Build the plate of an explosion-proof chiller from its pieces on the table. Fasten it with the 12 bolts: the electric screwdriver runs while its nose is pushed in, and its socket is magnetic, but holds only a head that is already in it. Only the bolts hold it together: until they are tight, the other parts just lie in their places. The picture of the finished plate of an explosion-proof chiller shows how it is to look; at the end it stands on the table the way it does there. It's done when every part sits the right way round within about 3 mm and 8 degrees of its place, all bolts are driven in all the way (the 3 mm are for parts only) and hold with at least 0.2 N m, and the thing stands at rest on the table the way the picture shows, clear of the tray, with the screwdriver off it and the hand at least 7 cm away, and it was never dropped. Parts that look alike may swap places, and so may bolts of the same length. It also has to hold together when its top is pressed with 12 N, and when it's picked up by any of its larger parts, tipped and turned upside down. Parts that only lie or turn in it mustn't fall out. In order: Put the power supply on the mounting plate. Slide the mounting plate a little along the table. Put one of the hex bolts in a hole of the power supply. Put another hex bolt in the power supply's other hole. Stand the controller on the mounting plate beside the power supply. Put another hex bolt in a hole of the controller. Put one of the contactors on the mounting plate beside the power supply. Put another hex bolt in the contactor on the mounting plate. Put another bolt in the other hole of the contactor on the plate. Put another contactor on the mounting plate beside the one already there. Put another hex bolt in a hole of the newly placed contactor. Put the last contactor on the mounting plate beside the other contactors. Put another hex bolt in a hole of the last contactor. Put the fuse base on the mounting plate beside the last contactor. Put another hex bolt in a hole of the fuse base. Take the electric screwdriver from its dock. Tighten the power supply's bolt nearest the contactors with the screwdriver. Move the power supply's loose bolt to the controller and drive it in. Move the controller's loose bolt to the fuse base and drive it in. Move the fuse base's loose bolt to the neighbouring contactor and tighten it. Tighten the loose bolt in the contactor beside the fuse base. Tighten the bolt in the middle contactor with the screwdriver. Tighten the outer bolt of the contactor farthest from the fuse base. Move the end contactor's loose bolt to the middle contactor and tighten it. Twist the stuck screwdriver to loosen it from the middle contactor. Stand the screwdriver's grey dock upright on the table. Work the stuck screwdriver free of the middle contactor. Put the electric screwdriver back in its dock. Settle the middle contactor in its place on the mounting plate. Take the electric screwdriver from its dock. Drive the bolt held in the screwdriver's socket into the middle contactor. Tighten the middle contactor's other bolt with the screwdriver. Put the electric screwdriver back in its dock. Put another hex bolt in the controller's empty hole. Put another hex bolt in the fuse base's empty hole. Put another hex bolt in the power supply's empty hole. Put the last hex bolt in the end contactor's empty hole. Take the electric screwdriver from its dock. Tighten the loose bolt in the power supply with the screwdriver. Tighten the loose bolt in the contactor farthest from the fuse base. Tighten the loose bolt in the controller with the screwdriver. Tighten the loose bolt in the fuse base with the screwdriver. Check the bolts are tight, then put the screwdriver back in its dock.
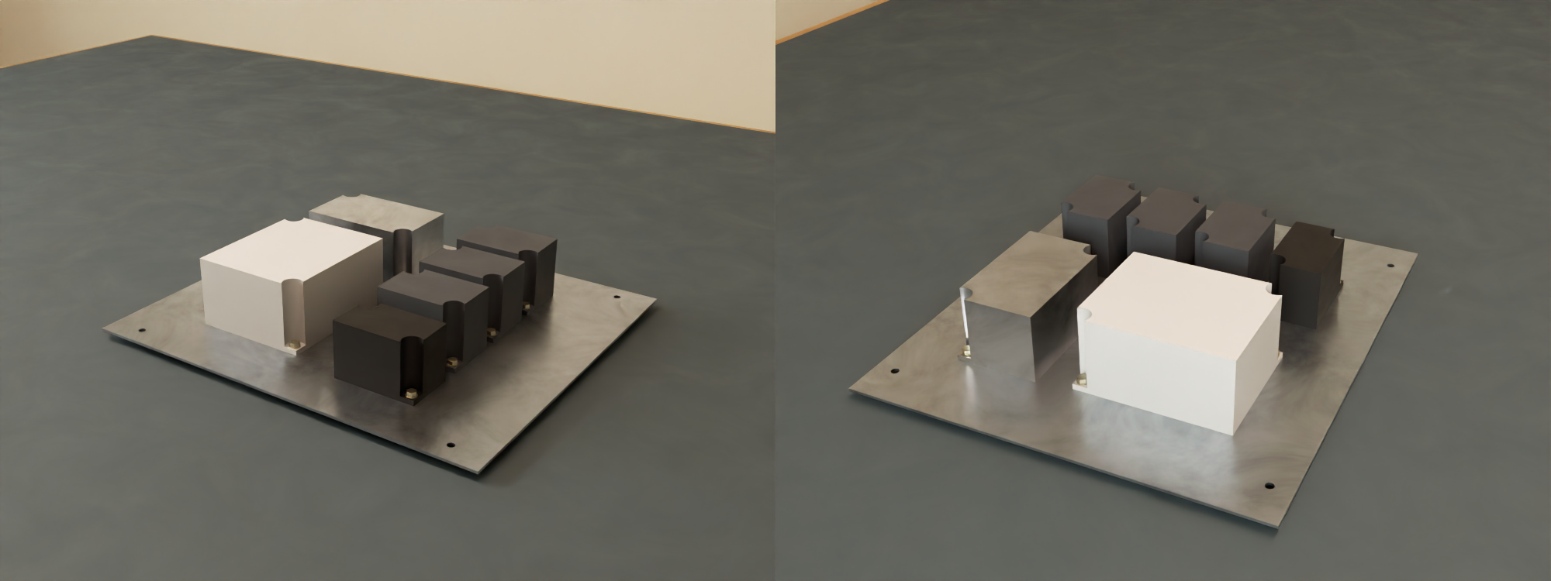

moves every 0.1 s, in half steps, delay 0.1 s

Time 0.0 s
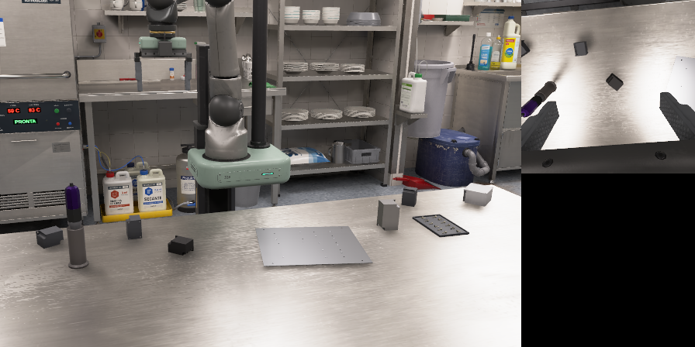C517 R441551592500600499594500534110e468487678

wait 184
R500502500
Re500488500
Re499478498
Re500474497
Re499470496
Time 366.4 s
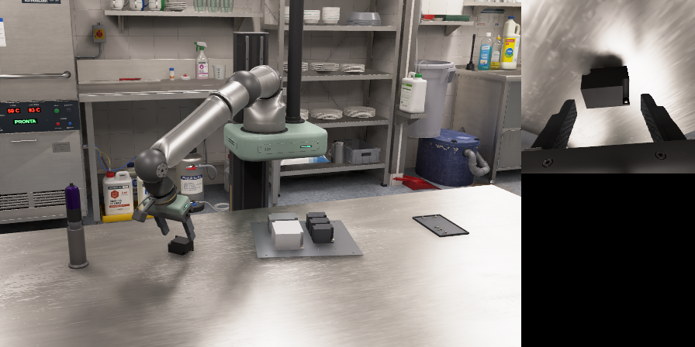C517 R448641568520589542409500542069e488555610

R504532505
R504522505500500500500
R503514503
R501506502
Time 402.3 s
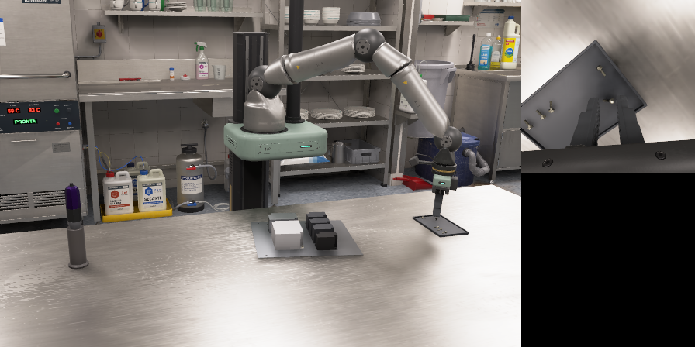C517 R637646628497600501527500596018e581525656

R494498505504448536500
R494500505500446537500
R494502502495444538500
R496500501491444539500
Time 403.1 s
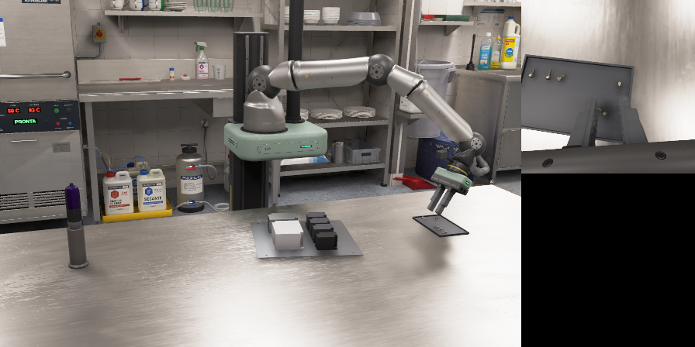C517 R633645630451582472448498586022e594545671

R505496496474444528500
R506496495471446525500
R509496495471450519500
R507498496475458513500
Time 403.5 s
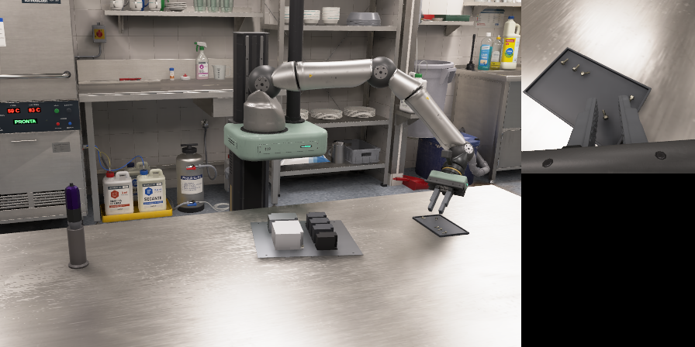C517 R633645629454562437418497558022e598547685

R504498499481472508500
R503500500490484503500
hold
hold
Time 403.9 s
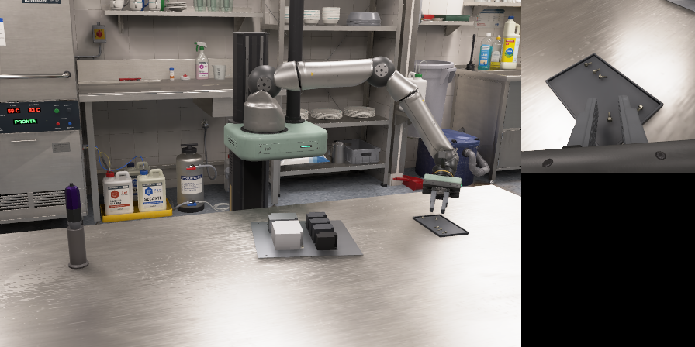C517 R634645628467549419407498537022e599548695

hold
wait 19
R500500500498500501489
R500502500
R500506500
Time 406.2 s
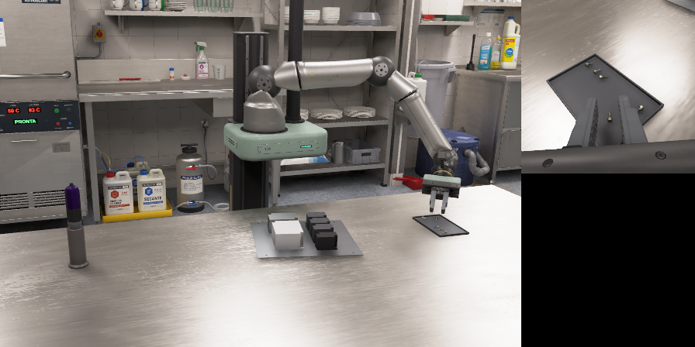C517 R634645628467548419407498537013e599548696

R499512498
R499516498500498500500
R499518498
R498516501
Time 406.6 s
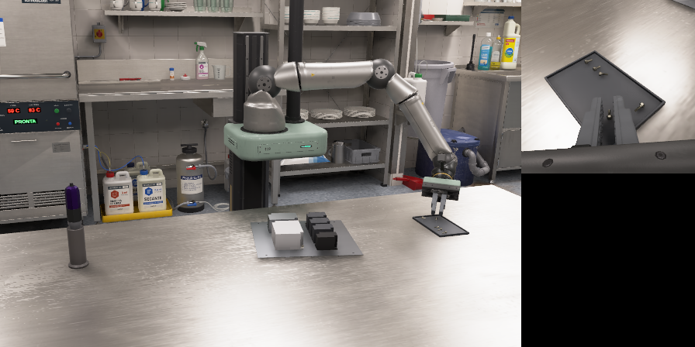C517 R634647628467548419407498536011e600550696

R500512500
R501508502
R500506500
hold
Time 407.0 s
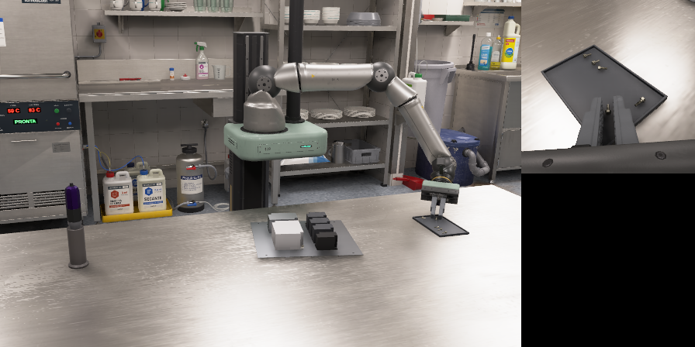C517 R634650628467548419407498536011e600552696

hold
R500504500502500499489
hold
hold
R500504500501500502500
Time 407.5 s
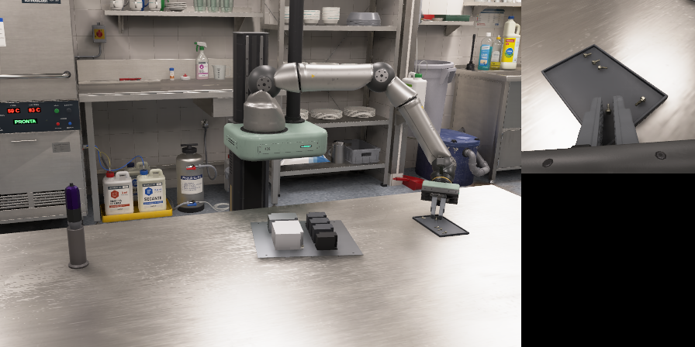C517 R634650628468548419407498536011e600552695

hold
hold
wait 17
R500498500
R500490500
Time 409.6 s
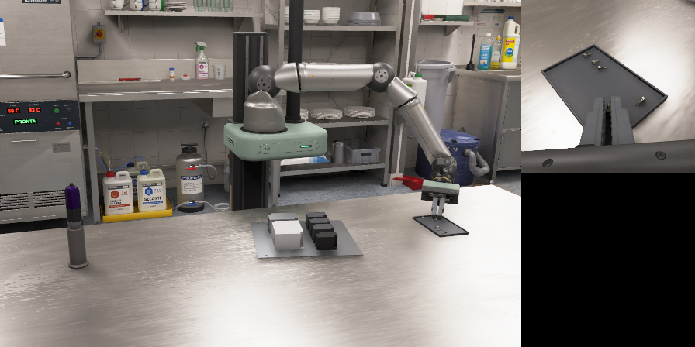C517 R634650628467548419407497536006e600553695

R495478497503508497500
R486466493506520498500
R477462488509534495500
R467462483514546491500
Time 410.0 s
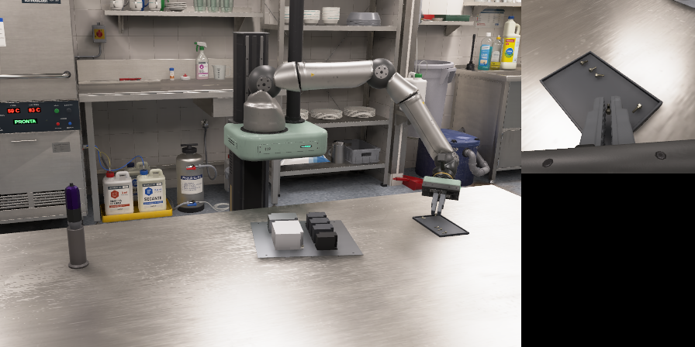C517 R632645627462551422409498542006e599548693

R462464480517556489500
R459466482517562486500
R462466483514562486500
R463466481513562484500
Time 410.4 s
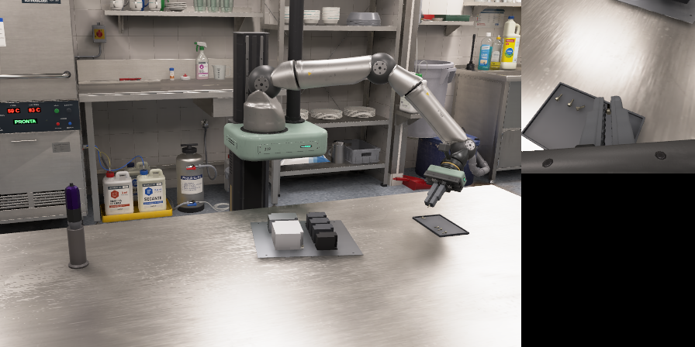C517 R625637624441562449434498575006e596543679

R463466481510564481500
R465464480507564481500
R466464479504562481500
R469464479503562479500
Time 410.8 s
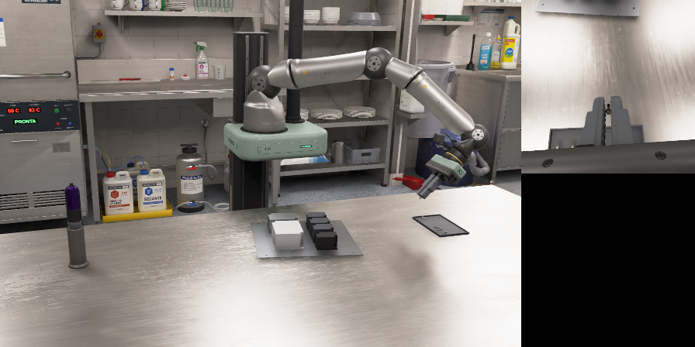C517 R618629620434574485476498597006e589538664

R470462480500564479500
R473464478498564479500
R475464477495562478500e456446469
R475464477492562481500
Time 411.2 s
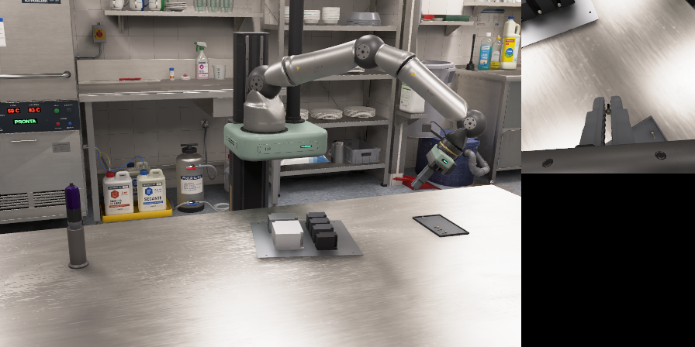C517 R613621614448584514524498597006e580528653

R475462474490562482500
R474462469489562483500
R473462471487562485500
R474464469483562486500
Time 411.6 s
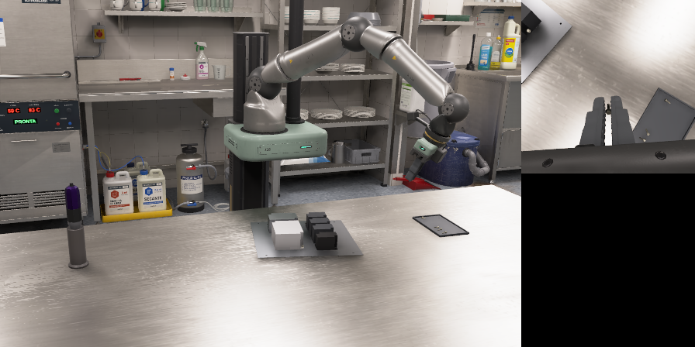C517 R608612607471592527566499575006e569515648

R474468467483562489500
R476474468482562491500
R473486465479562494500
R470502465478562495500
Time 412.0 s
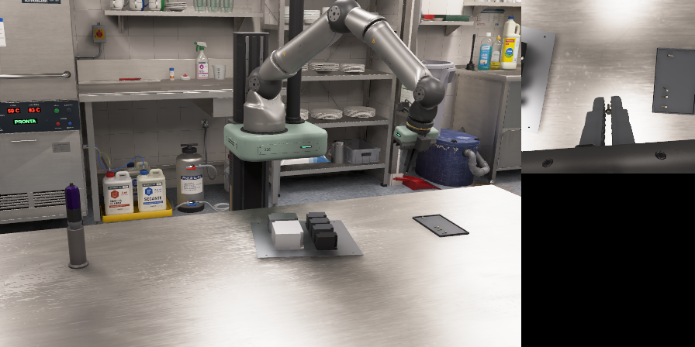C517 R602605599493597523594499535006e560503650

R469516463477562498500
R468524462480560501500
R468526462480562504500
R466526463480562507500
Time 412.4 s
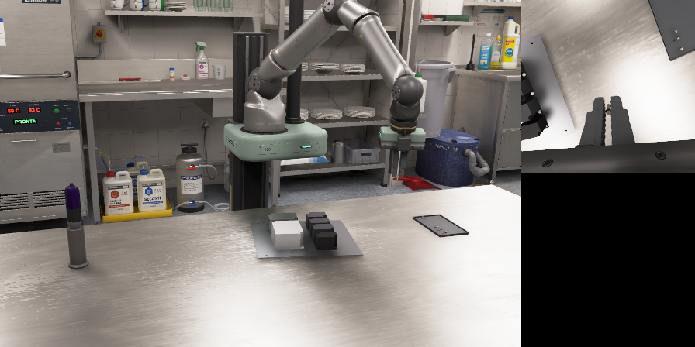C517 R594607590502600508599499488006e557498652

R464526467479562510500
R462528467481562511500
R460528465482562513500e547534515
R460528465484562516500
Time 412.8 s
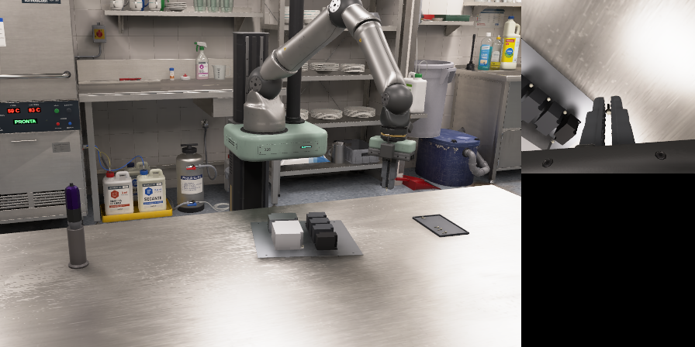C517 R586613582495600493582500443006e563501655

R464526470486558517500
R464524473489556517500
R465522477492554515500
R469520479494550515500
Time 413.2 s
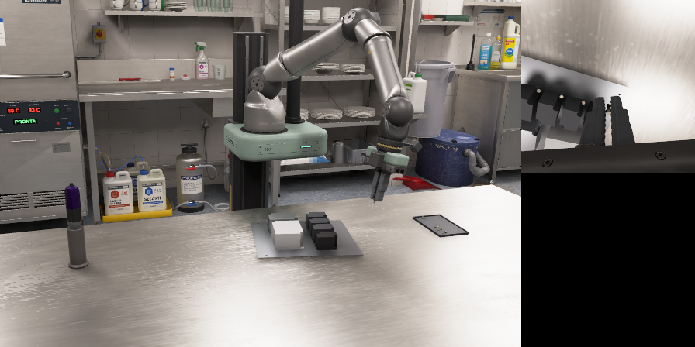C517 R576619575478597489547500412006e573512657

R472520479496548517500
R472520479496546517500
R472520479499544517500
R475518482500542516500
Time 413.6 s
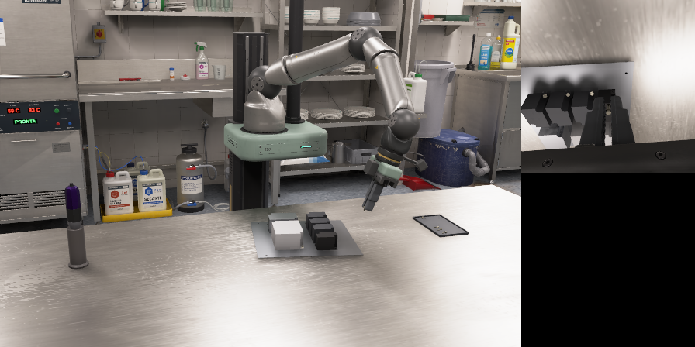C517 R568624570462592497507500400006e579529651

R476518484502542514500
R477518485502540512500
R476518487505538512500
R477516488505538512500
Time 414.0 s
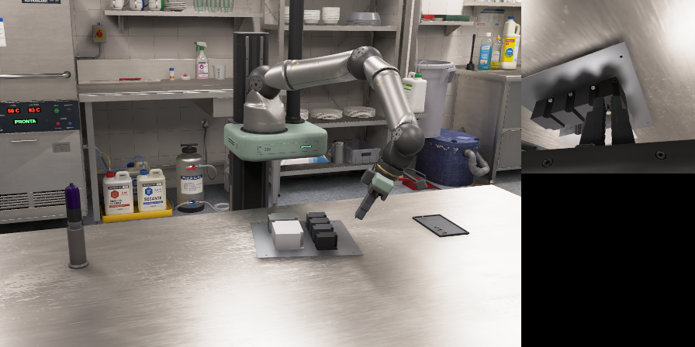C517 R563627567454588510479500402006e577539644

R478518490505538512500
R478520490506536510500
R478524492506532510500
R478528495506528508500
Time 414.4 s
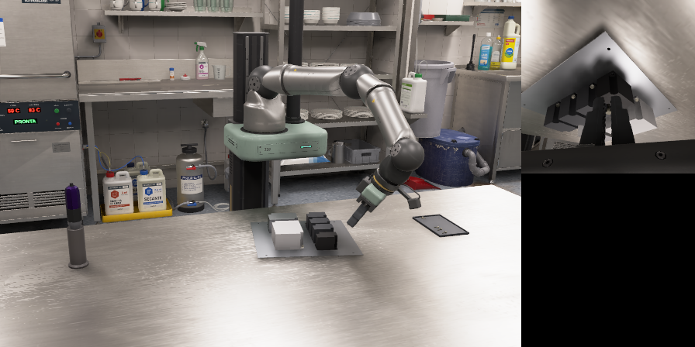C517 R556631564452583529449501414006e567554631

R482528500504520505500
R487522503501510502500
R495512504
hold
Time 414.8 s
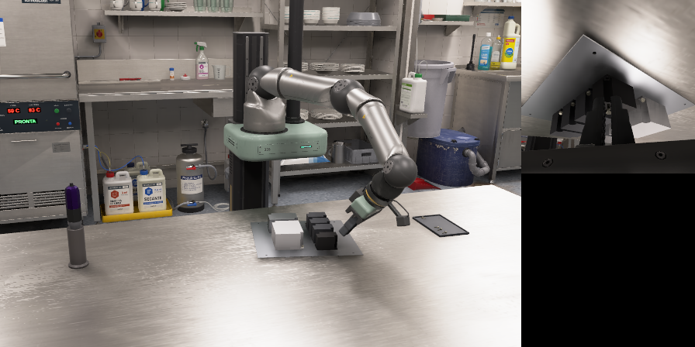C517 R553636565454580537438501421006e563559627

hold
R500500500
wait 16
R498506501
R496516501
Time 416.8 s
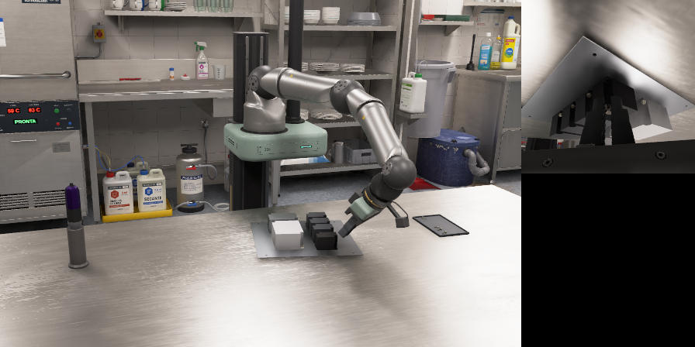C517 R553637565454580537438501421006e563559627

R494526502
R494532502
R495532504
R497528505
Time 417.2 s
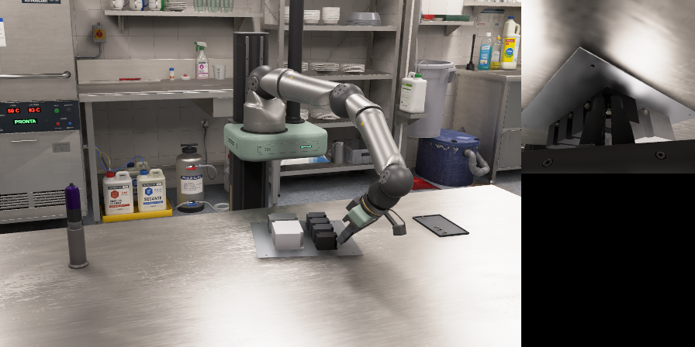C517 R552643565453580537438501421006e562562627

R495520504
R497514503
R498508501497502497500
R500506500496502495500
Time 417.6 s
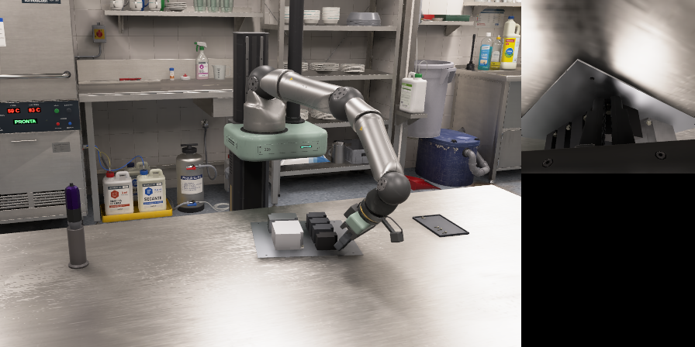C517 R551647566454581537438501421006e562564627

R500504500496500495500
R500504500496498495500
hold
hold
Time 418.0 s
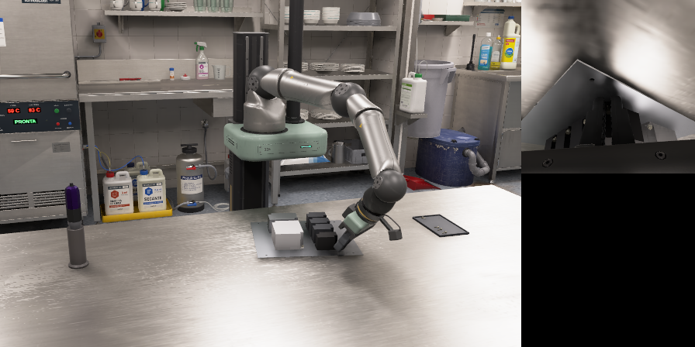C517 R551648566457583535438501421006e564561628

hold
hold
hold
hold
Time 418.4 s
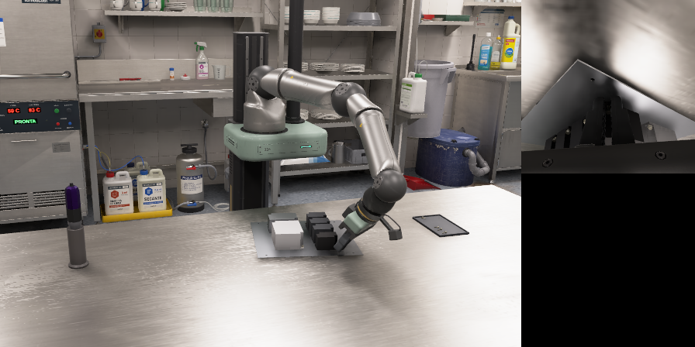C517 R551648566457583535438501421006e564561628

hold
hold
hold
hold
hold
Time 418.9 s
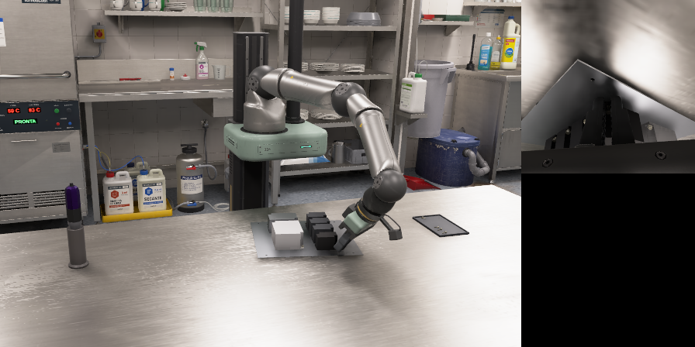C517 R551648566457583535438501421006e564561628

hold
hold
hold
hold
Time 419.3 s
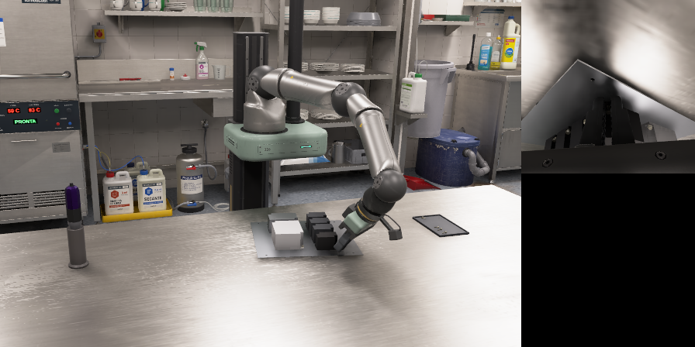C517 R551648566457583535438501421006e564561628

hold
hold
hold
hold
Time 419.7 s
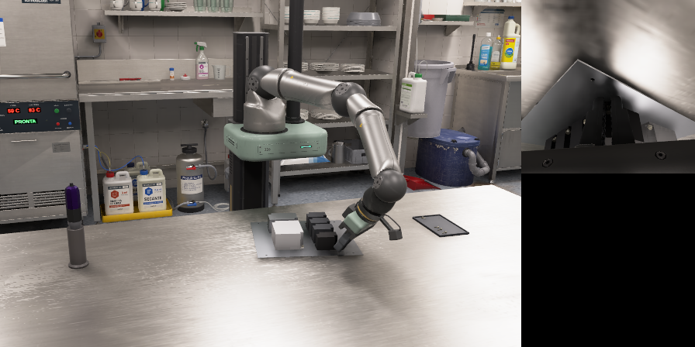C517 R551648566457583535438501421006e564561628

hold
hold
hold
hold
hold
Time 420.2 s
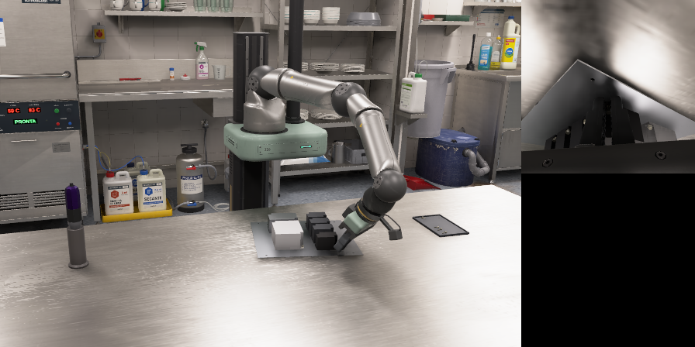C517 R551648566457583535438501421006e564561628

hold
hold
hold
hold
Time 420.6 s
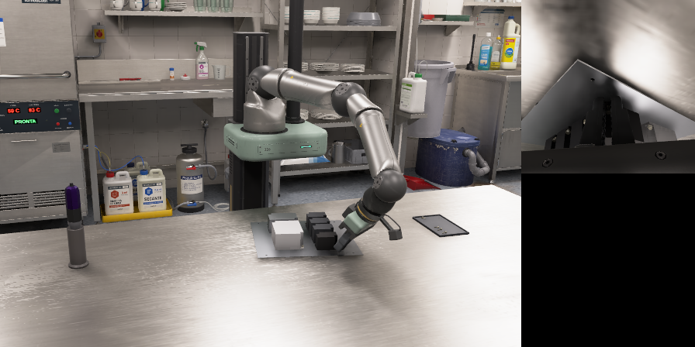C517 R551648566457583535438501421006e564561628

hold
hold
hold
hold
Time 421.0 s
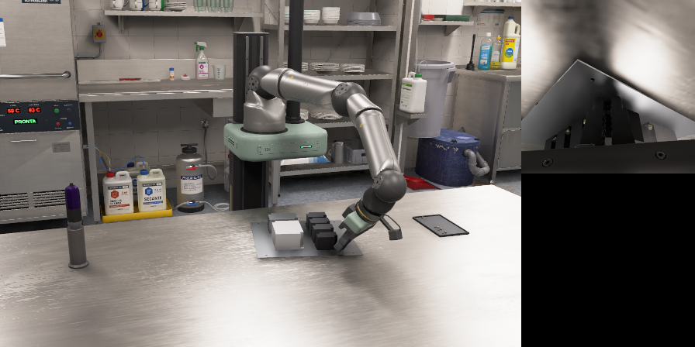C517 R551648566457583535438501421006e564561628

hold
hold
hold
hold
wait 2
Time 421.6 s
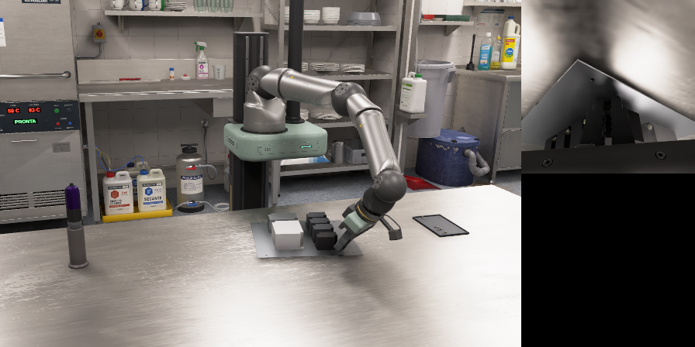C517 R551648566457583535438501421006e564561628

hold
hold
hold
hold
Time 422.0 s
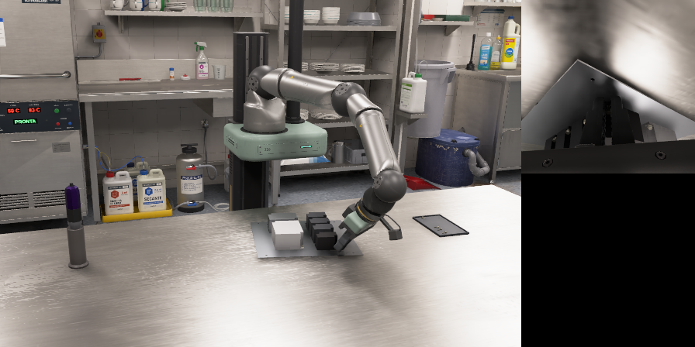C517 R551648566457583535438501421006e564561628

hold
hold
hold
hold
hold
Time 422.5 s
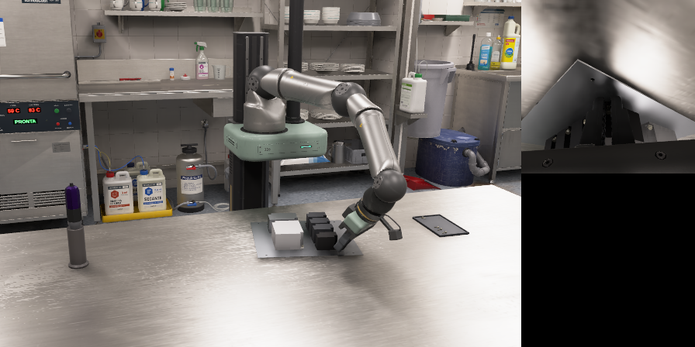C517 R551648566457583535438501421006e564561628

hold
hold
hold
hold
hold
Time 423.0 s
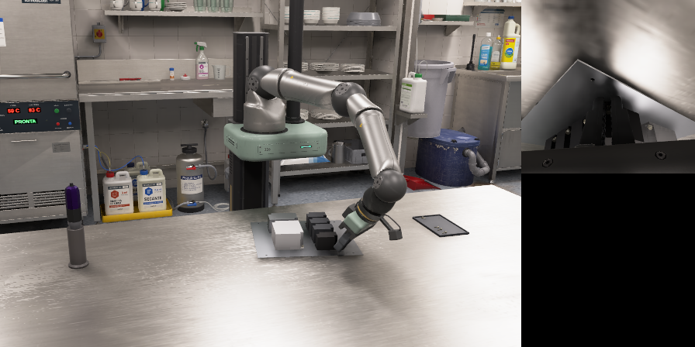C517 R551648566457583535438501421006e564561628

hold
hold
hold
hold
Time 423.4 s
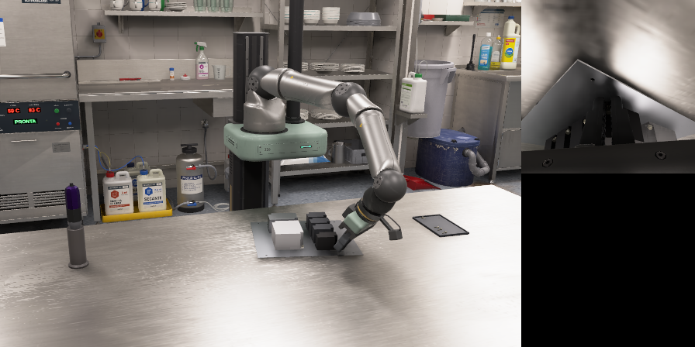C517 R551648566457583535438501421006e564561628

hold
hold
hold
hold
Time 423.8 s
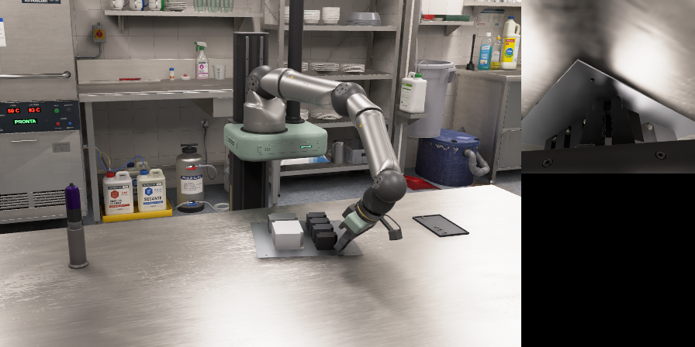C517 R551648566457583535438501421006e564561628

hold
hold
hold
R500502500
hold
